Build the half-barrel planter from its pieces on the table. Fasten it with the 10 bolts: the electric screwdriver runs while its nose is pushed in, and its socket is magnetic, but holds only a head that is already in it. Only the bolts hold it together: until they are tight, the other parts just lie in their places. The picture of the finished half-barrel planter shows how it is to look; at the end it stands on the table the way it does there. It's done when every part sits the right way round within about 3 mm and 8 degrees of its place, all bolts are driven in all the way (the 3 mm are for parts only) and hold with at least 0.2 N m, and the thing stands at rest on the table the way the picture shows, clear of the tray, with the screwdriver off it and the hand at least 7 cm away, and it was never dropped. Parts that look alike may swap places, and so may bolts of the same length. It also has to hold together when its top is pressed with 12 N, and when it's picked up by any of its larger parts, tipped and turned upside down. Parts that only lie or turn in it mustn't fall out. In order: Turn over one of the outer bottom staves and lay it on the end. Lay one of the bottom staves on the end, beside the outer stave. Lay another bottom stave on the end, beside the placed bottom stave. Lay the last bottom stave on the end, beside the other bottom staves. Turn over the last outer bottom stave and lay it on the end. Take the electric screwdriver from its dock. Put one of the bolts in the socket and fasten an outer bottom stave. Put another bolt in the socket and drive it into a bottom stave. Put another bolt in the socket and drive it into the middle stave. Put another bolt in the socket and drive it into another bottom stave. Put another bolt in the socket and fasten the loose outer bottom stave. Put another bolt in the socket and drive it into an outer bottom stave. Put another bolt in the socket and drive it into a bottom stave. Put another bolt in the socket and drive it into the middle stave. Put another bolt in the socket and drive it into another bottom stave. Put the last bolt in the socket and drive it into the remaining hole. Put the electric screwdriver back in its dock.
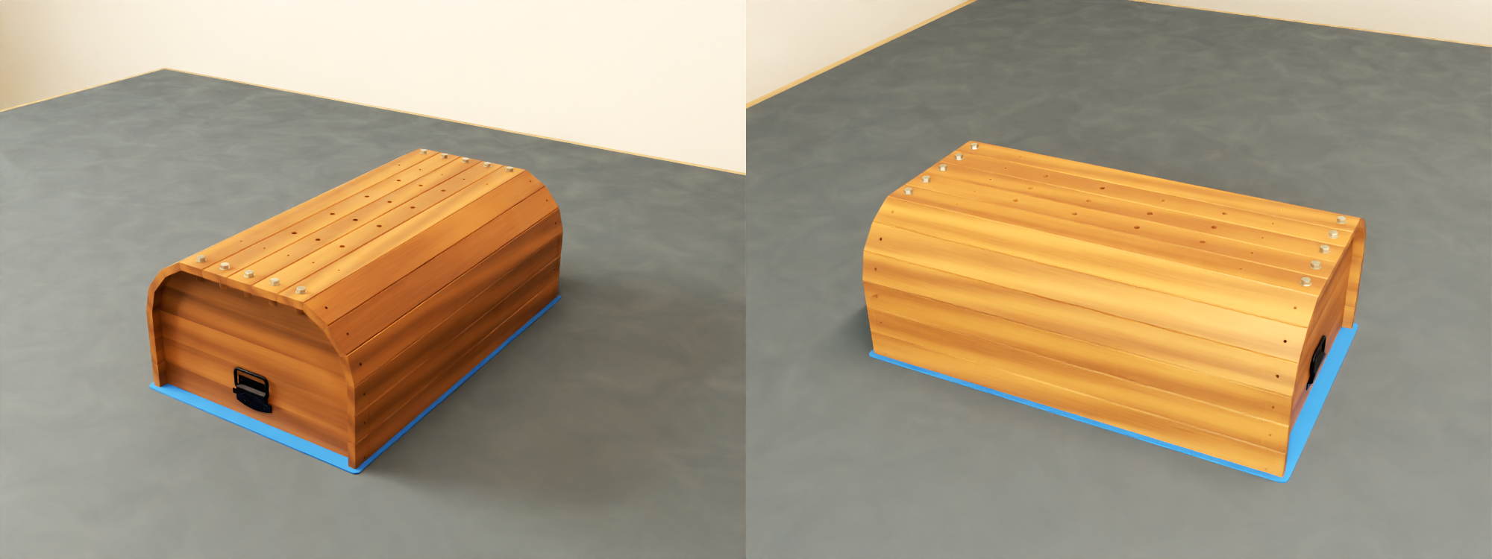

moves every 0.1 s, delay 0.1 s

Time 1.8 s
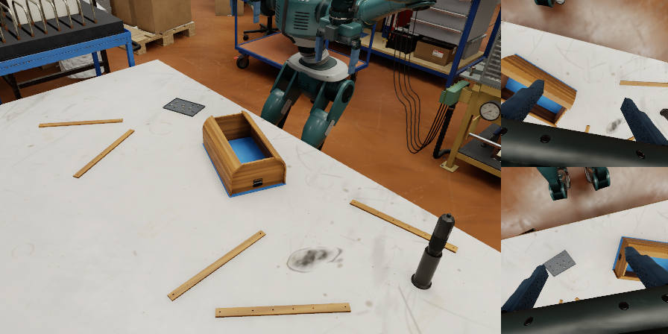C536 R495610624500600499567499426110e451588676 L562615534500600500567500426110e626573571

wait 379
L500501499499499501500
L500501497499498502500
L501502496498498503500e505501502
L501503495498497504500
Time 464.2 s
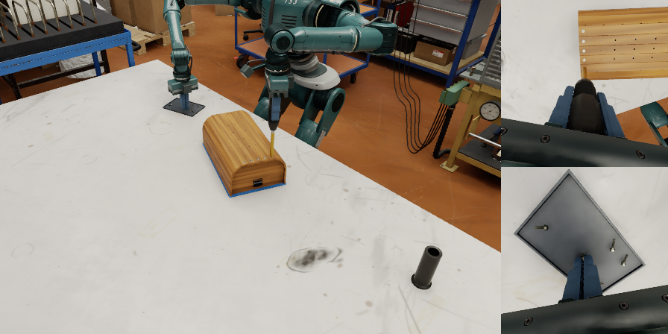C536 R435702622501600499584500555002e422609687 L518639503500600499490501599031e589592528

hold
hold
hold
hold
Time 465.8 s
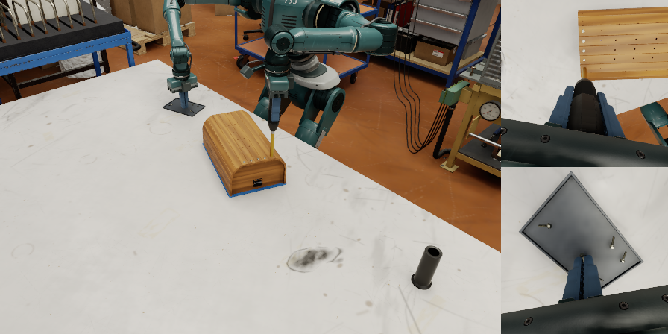C536 R434699622501600499584500555002e422608687 L518640503500600500490500599031e589592528

hold
hold
hold
L501504500
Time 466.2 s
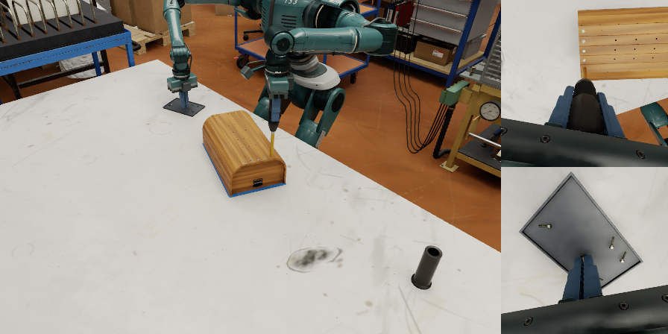C536 R434699622501600499584500555002e422608687 L518640503500600500490500599031e589592528

hold
hold
hold
hold
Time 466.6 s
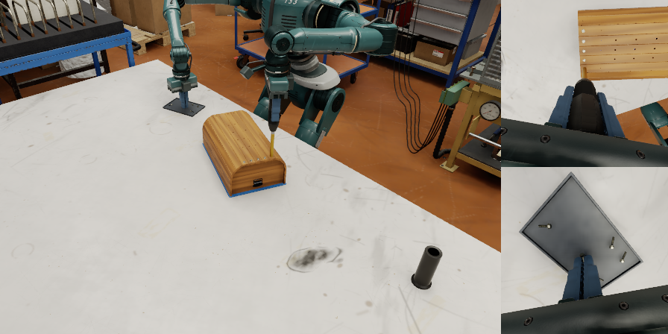C536 R434699622501600499584500555002e422608687 L518640503500600500490500599031e589592528

hold
hold
L501504500
hold
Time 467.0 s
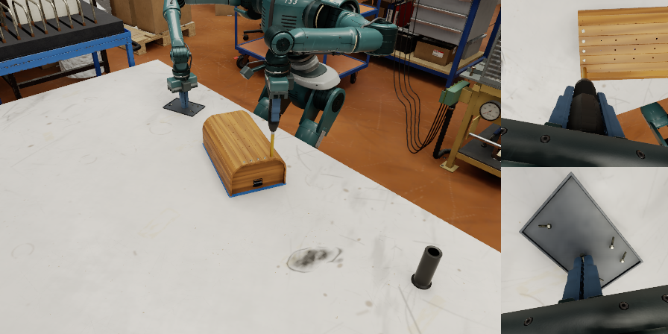C536 R434699622501600499584500555002e422608687 L518640503500600500490500599031e589592528

hold
hold
hold
hold
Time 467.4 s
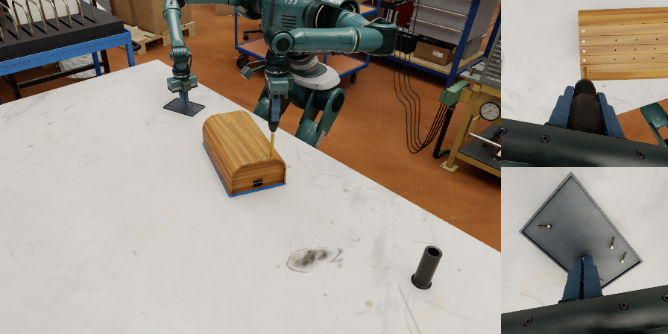C536 R434699622501600499584500555002e422608687 L518640503500600499490500599031e589592528

hold
L501503500
L501501500
L501499500
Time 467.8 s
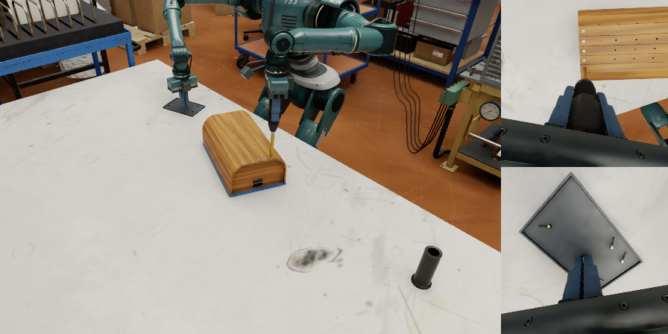C536 R434699622501600499584500555002e422608687 L518640503500600499490501599031e589592528

hold
hold
hold
hold
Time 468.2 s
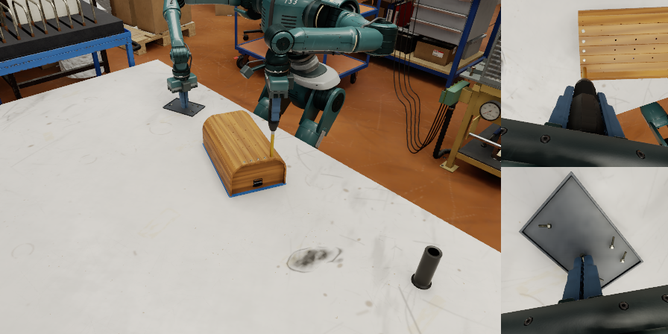C536 R434699622501600499584500555002e422608687 L518639503500600500490500599031e589592528

hold
hold
hold
hold
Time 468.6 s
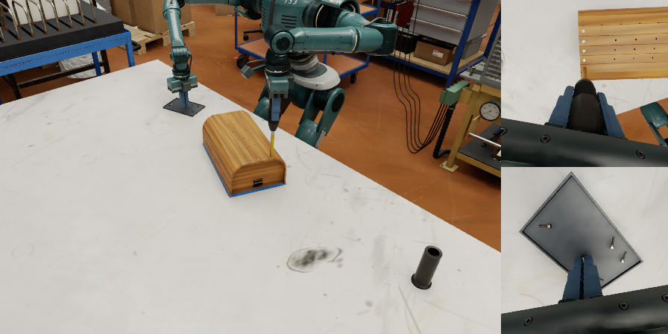C536 R434699622501600499584500555002e422608687 L518639503500600500490500599031e589592528

hold
hold
hold
hold
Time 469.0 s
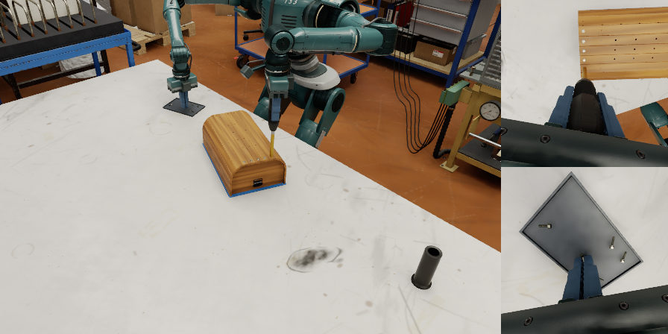C536 R434699622501600499584500555002e422608687 L518639503500600500490500599031e589592528

hold
hold
hold
hold
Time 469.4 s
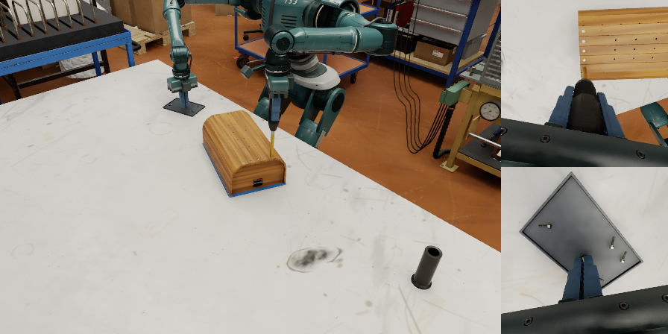C536 R434699622501600499584500555002e422608687 L518639503500600500490500599031e589592528

hold
hold
hold
hold
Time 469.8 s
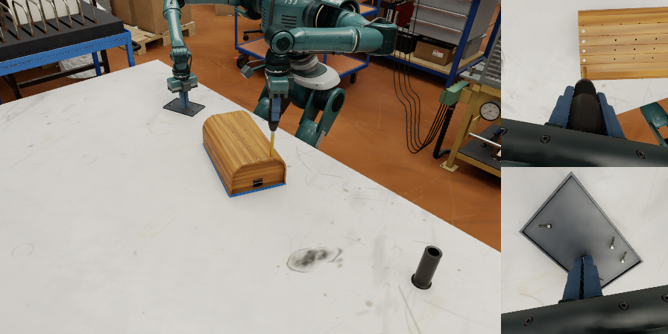C536 R434699622501600499584500555002e422608687 L518639503500600500490500599031e589592528

hold
hold
hold
hold
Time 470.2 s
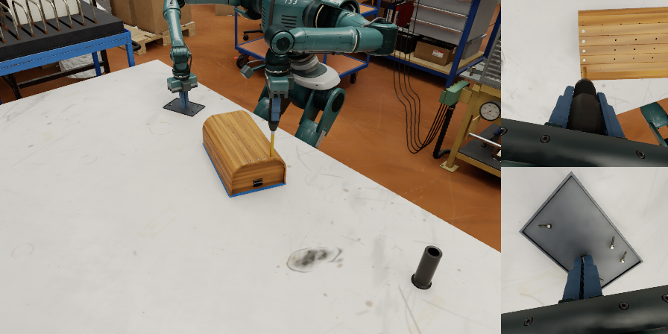C536 R434699622501600499584500555002e422608687 L518639503500600500490500599031e589592528

hold
hold
hold
hold
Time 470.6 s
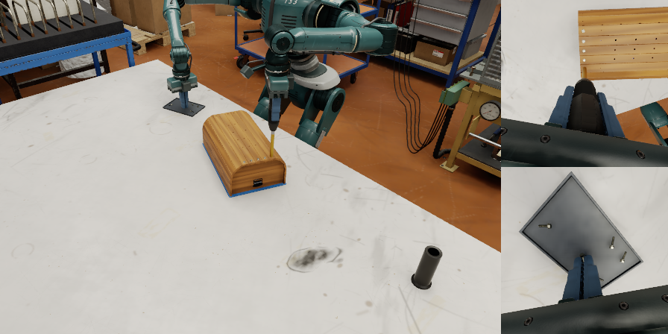C536 R434699622501600499584500555002e422608687 L518639503500600500490500599031e589592528

hold
hold
hold
hold
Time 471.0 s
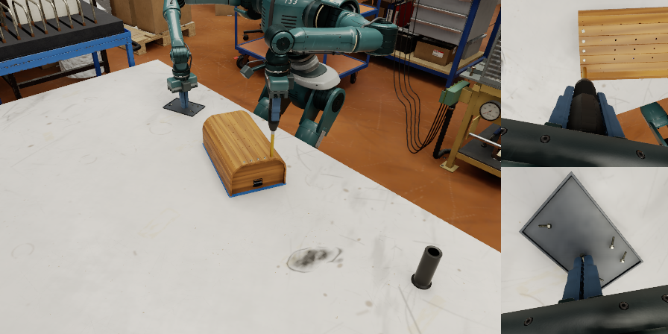C536 R434699622501600499584500555002e422608687 L518639503500600500490500599031e589592528

hold
hold
hold
hold
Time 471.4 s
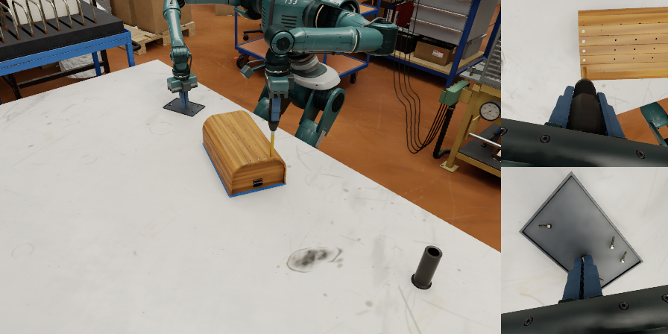C536 R434699622501600499584500555002e422608687 L518639503500600500490500599031e589592528

hold
hold
hold
hold
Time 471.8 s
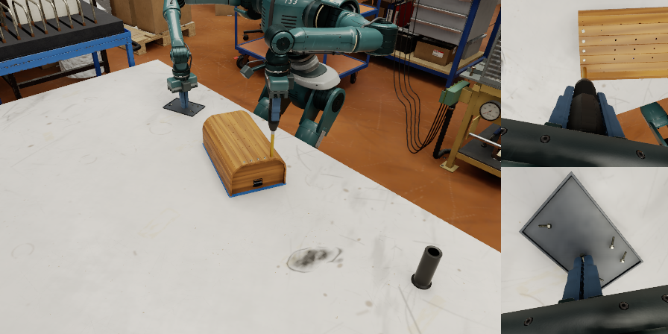C536 R434699622501600499584500555002e422608687 L518639503500600500490500599031e589592528

hold
hold
hold
hold
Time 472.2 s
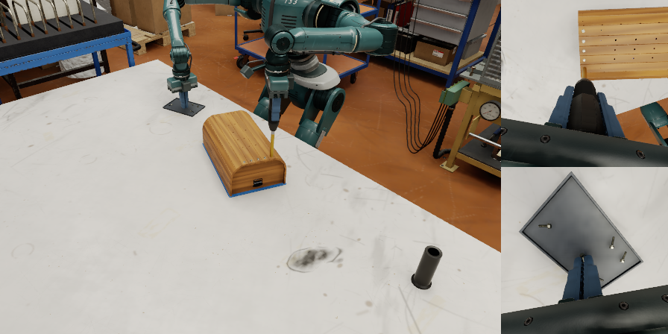C536 R434699622501600499584500555002e422608687 L518639503500600500490500599031e589592528

hold
hold
hold
R500499500 L500500500
